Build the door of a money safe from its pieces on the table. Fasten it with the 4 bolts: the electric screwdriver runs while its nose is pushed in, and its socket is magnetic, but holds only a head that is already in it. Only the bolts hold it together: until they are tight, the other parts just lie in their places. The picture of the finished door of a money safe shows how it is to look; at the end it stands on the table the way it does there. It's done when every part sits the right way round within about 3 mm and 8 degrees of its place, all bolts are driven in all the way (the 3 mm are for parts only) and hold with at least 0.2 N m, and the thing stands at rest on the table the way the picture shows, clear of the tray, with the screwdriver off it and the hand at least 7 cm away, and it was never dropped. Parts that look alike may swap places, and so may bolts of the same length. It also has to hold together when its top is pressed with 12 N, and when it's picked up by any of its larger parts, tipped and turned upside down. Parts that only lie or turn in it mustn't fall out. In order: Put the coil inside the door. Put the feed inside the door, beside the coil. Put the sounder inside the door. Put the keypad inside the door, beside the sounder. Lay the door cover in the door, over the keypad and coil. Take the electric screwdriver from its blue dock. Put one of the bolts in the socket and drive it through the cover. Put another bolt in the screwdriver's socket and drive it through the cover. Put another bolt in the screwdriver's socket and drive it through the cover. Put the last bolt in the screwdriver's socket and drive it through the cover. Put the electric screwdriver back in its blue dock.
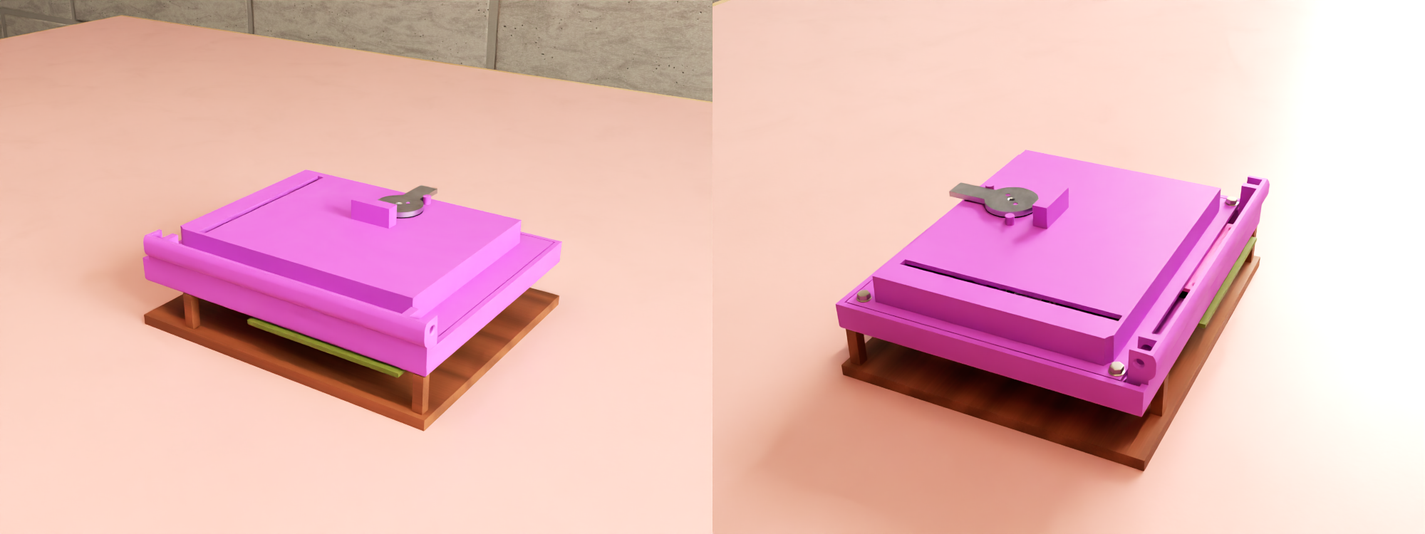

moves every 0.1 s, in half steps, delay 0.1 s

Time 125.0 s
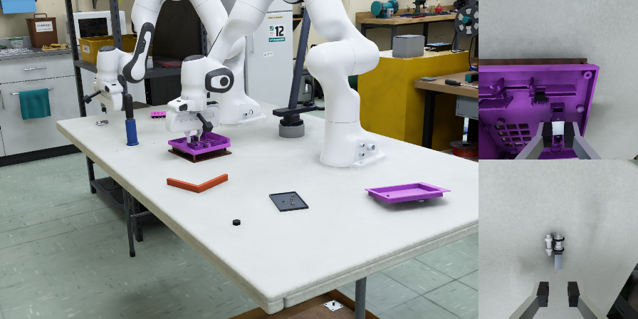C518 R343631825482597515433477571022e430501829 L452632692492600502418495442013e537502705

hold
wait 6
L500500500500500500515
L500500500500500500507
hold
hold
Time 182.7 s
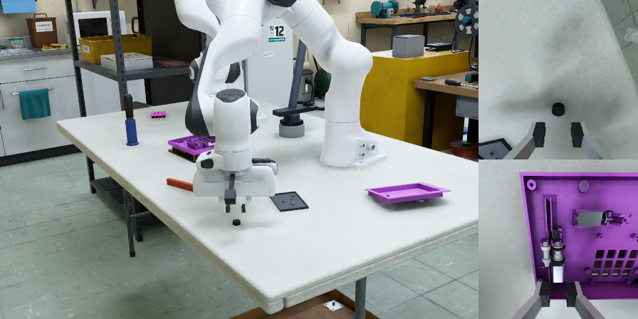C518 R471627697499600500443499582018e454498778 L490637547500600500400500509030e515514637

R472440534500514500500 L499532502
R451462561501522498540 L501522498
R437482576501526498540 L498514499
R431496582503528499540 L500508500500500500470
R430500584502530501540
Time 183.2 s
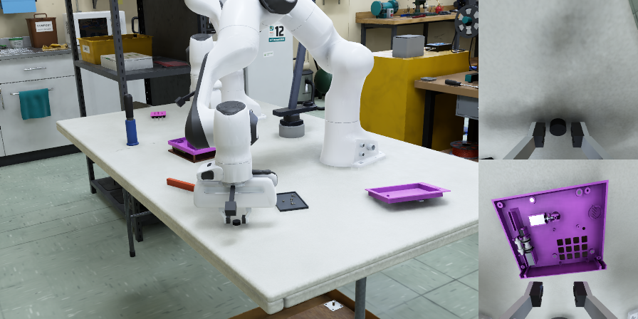C518 R461616710499600500457500590043e464487793 L489643547500600500400500509030e513519634

R430500584502532501530
R433498583502532501500
R433500583501534498500
R433500583500534500500
R432500585502536501500
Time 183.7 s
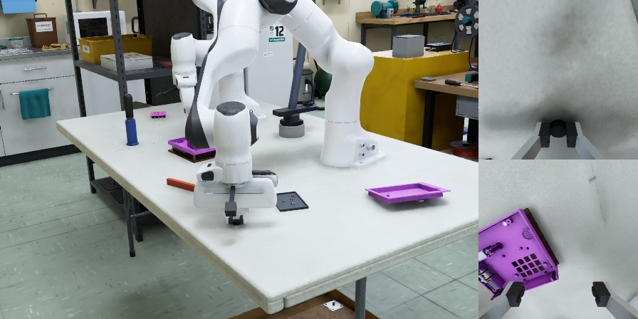C518 R442616732500600500486500599080e479482801 L489643547500600500400500509018e513519634

R431500587502536501500
R429500586502538501500
R430498584502538501500
R431496582502538501500
R432498585502538501500
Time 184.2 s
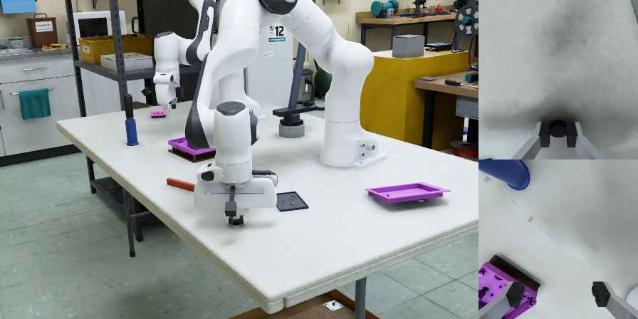C518 R422616756500600500523500597080e483481805 L489643547500600500400500509018e513519634

R434500589502540501500
R438500591500540500500
R444500592500538500500e487500506
R452500595502538501500
R460500597502538501500
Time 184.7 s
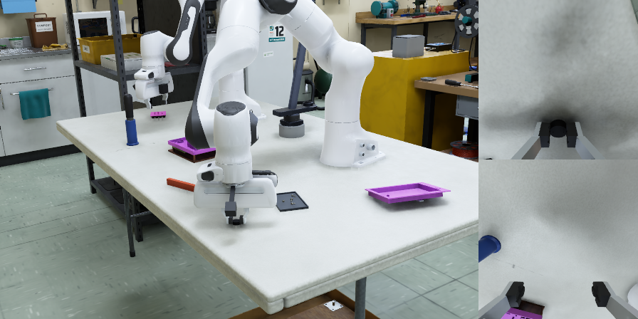C518 R408616778500600499553500585080e480480807 L489643547500600500400500509018e513519634

R466500601502538501500
R472502607502538501500
R478500609502538501500
R486500608500536500500
R489500606502534501500
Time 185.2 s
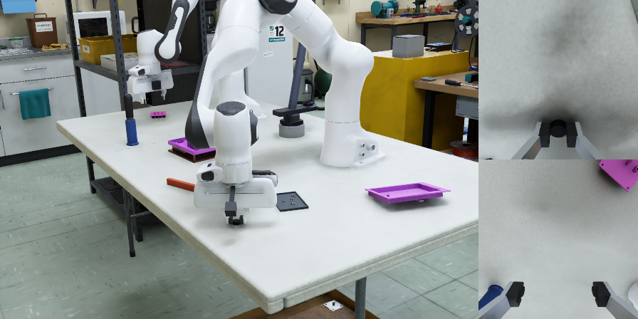C518 R400616806500600500579500561080e477480811 L489643547500600500400500509018e513519634

R491500607502534501500
R489498606502534501500
R489498606502532501500
R493500608500530500500
R495504607500530500500
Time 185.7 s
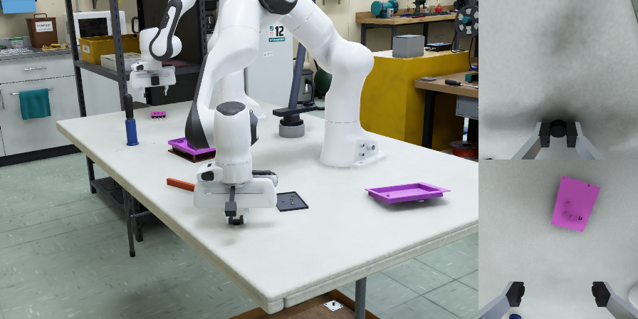C518 R398616834500600499594500535080e473480817 L489643547500600500400500509018e513519634

R495516600502528501500
R496532587503524499500
R495546558503518499500
R494550529502512501500
R498542508
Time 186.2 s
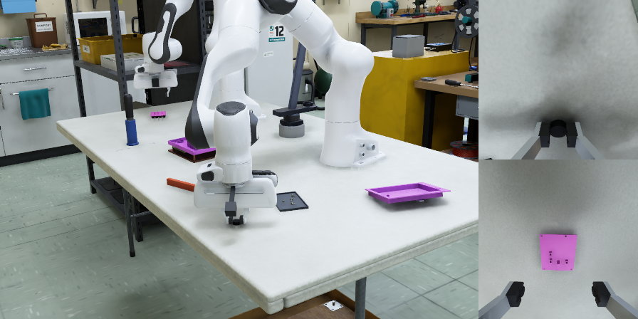C518 R397623855500600500599500514080e463483828 L489643546500600500400500509018e513519634

R499526502
R501512498
R501506498e498502511
R500502500
hold
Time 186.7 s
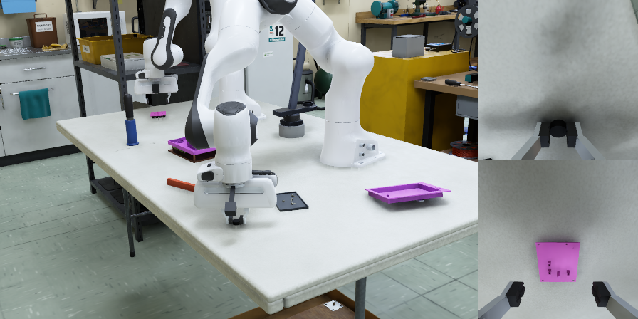C518 R397629856500600500599500512080e457485834 L489643547500600500400500509018e513519634

hold
hold
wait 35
L500492500
L500476500
L499454502e509472520
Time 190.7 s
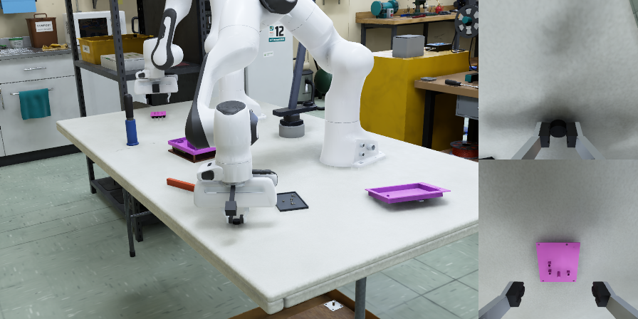C518 R396629856500600500599500513080e457485834 L489641546500600500400500509018e514517634

L499432506500498500500
L493416519500496500500
L486408538503492499500e533440550
L477418565503490499500
L471440590504490498500
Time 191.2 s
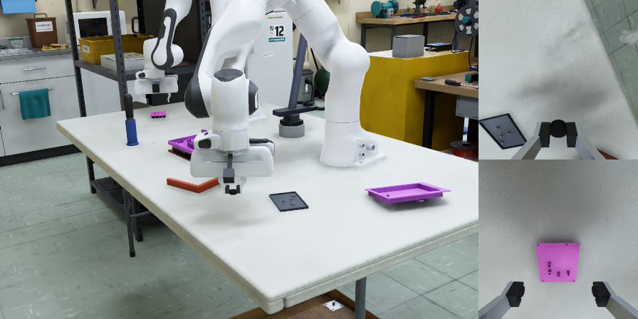C518 R396629856500600500599500513080e457485835 L487623552499600501400499505018e519507642

L470468603504490498500e531458561
L468488610504490498500
L466498610503490499500
L464502609504488500500e522478544
L465502607504488500500
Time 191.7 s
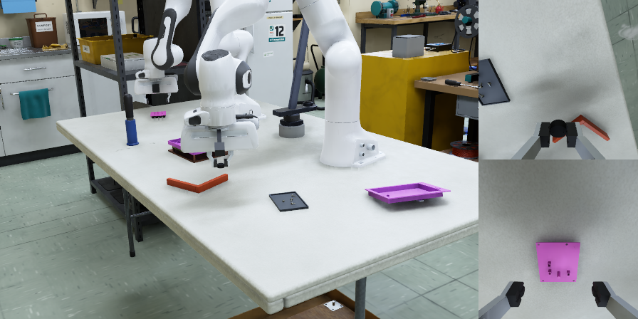C518 R396629856500600500599500513080e457485834 L479616580499600503400500495018e528495657

L469500605503488499500
L468500607504488500500e525484536
L468500607504488500500
L469502608504488500500
L469502608504488500500
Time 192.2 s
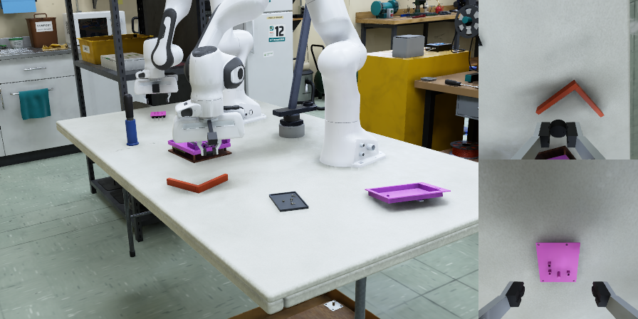C518 R396629856500600500599500513080e457485835 L470616611498600506402500481018e536490668

L469502608504488500500e517494529
L468498607504486500500
L468498607503486499500
L466496606504488500500
L464498609503488502500e506502532
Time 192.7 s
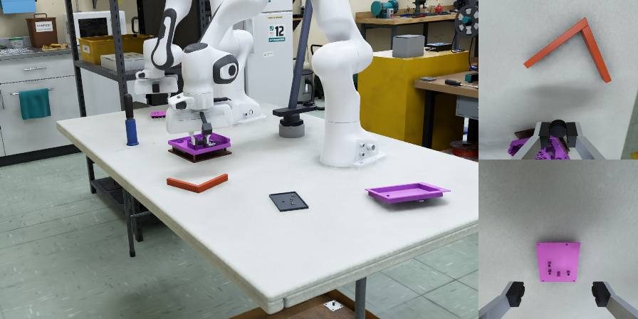C518 R396629856500600500599500513080e457485834 L462616637498600509405500469018e539489674

L462500608503488502500
L463502611503488502500
L467500609503488502500e500510538
L468500610503488502500
L472500612503488502500
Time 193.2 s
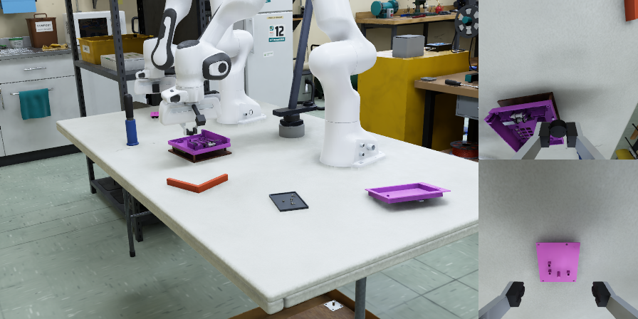C518 R396629856500600500599500513080e457485834 L452616666495599511409500458018e540490683

L473498610503488502500e501514540
L472498607503490502500
L470498603503490502500
L467498604503490502500
L467512600502492501500e490532550
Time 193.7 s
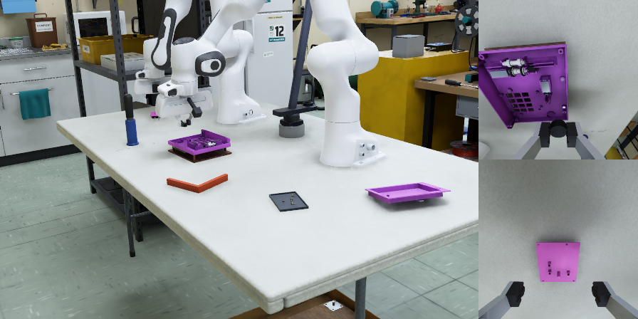C518 R396629856500600500599500513080e457485834 L445616694492599513415500448018e540494694

L470534592502492501500
L476554570503492502500
L486564538
L494558513
L499540502502498501500
